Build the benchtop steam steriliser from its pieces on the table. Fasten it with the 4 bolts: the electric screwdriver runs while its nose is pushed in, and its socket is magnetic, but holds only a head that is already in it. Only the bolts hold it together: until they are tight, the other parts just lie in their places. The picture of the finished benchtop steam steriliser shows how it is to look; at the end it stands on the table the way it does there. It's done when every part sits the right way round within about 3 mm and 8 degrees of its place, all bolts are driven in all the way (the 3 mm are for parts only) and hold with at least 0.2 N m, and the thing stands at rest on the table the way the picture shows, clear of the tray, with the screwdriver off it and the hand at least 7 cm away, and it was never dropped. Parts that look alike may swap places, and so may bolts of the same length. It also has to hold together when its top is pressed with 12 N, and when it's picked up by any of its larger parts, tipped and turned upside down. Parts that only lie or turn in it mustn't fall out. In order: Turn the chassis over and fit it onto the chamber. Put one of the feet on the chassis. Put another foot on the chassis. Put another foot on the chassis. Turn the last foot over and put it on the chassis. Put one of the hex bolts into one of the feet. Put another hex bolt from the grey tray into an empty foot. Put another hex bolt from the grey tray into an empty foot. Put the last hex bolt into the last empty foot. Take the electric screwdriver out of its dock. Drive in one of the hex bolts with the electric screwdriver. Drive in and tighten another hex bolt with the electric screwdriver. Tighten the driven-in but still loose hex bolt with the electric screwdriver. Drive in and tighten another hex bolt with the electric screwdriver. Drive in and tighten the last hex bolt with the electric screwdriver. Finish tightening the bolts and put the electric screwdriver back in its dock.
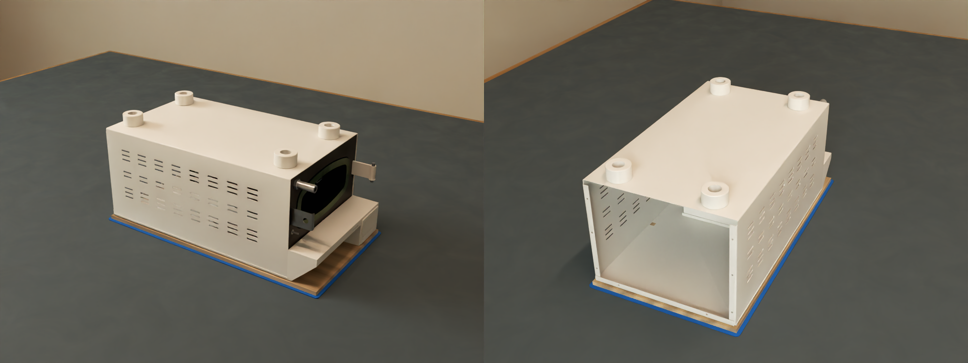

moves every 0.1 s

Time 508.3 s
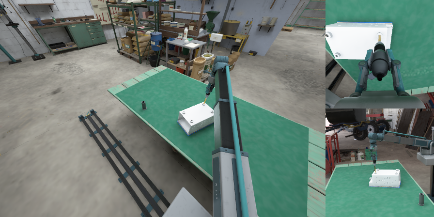C547 R593634424498600499586502551030e588582399 E544546

hold
hold
hold
hold
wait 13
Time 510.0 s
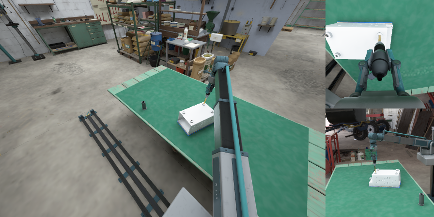C547 R593634424498600499586502551030e588582399 E544546

R500499500
R500498500
R501498499
R502497500
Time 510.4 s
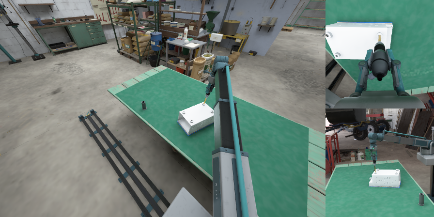C547 R593633424498600499586502551030e588582399 E544546

R503498500
R503499501
R503499501
R503499501
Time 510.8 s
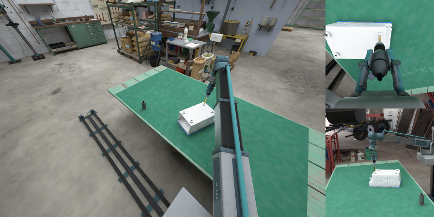C547 R594633424498600499586502551030e589582400 E544546

R502499501
hold
hold
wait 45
R499500500
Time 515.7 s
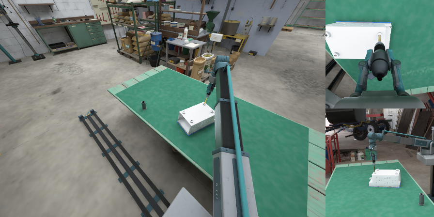C547 R594633425498600499586502551030e590582400 E544546

R498500500500500499500
hold
hold
hold
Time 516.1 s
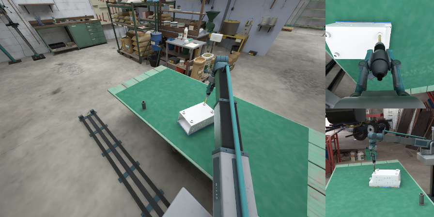C547 R594633425499600499586501551030e589582400 E544546

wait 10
R500500500
R500501500
R500502500
R500502500
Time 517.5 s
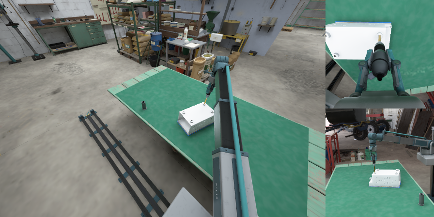C547 R594634425499600499586501551030e589582400 E544546

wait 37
R500501500
R500503500
R500506500
R500507500
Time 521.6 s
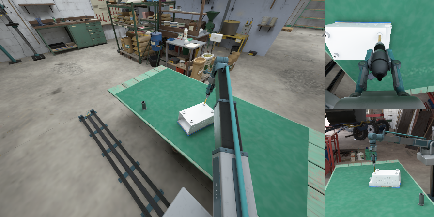C547 R594634425499600500586501551030e589583400 E544546

hold
hold
hold
hold
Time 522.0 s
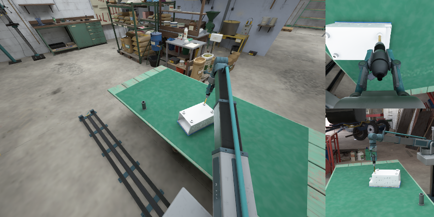C547 R594635425499600500586501551030e589583400 E544546

hold
hold
hold
hold
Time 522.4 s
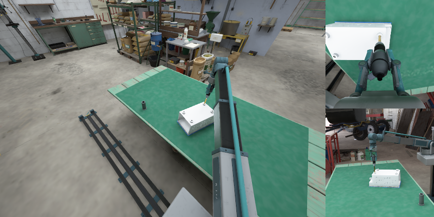C547 R594635425499600500586501551030e589583400 E544546

hold
hold
hold
hold
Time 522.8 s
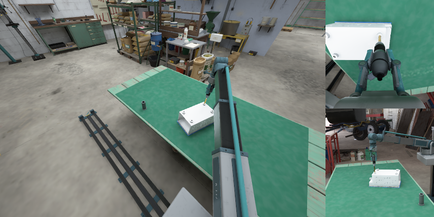C547 R594635425499600500586501551030e589583400 E544546

hold
hold
hold
hold
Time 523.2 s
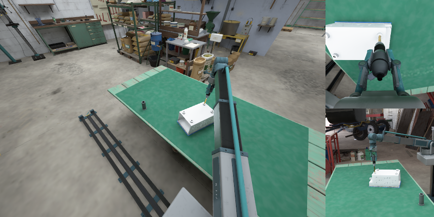C547 R594635425499600500586501551030e589584400 E544546

hold
hold
hold
hold
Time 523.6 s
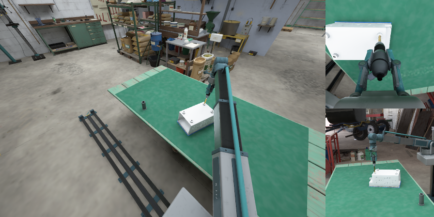C547 R594635425499600500586501551030e589584400 E544546

hold
hold
hold
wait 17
R500501500
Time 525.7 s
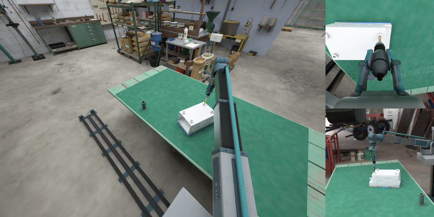C547 R594635425499600500586501551030e589584400 E544546

R501498500
R500494500
R500490500
R499485502
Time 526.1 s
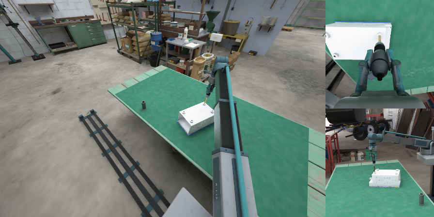C547 R594634424499600499586501551030e589582400 E544546

R497484504
R497489505
hold
hold
